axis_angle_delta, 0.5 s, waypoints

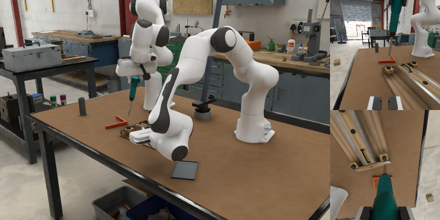R 486 -33 318, 0 -29 -96, 98 -19 6, 34. L 577 142 143, -28 -96 0, -96 28 0, 9. Camera 1456 1134 686, -67 -67 -33, -70 71 -1

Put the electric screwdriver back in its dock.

right position: 0.1 0.0 1.5; rotation: -0.92 0.24 -0.30 0.3; gripper: 0.0
left position: 0.0 0.0 0.0; rotation: -0.92 -0.39 0.11 0.1; gripper: 0.9
